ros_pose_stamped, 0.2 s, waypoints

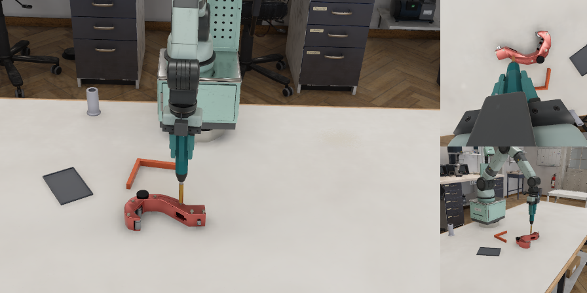R 467 -47 218, 0 0 -100, -8 -100 0, 32. Camera 1730 -39 1091, -83 6 -56, 4 100 5
pose: {position: {x: 0.4670, y: -0.0469, z: 0.2182}, orientation: {x: 0.999, y: -0.038, z: 0.001, w: 0.000}}
gripper: {position: 0.0321}

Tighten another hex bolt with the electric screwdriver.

pose: {position: {x: 0.4666, y: -0.0471, z: 0.2111}, orientation: {x: 0.999, y: -0.043, z: -0.002, w: -0.003}}
gripper: {position: 0.0001}
